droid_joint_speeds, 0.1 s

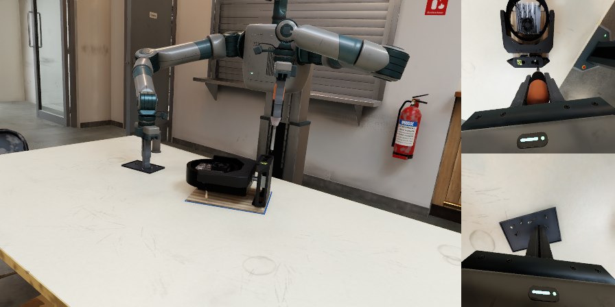R joints 74 32 -104 84 -102 67 -110, 638 -199 15, 0 1 -100, 24 97 1, 2. L joints 80 57 -71 118 -90 102 4, 525 310 301, 0 -1 -100, -84 -55 0, 35. Torso joints 769. Base. Camera 1597 917 475, -78 -57 -26, -60 79 8

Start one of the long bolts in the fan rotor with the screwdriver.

[0.00, 0.00, 0.00, 0.00, 0.00, 0.00, 0.00, 1.00, -0.05, -0.03, -0.03, -0.01, -0.06, -0.04, 0.02, 0.80, 0.000, 0.000, 0.000, 0.00]
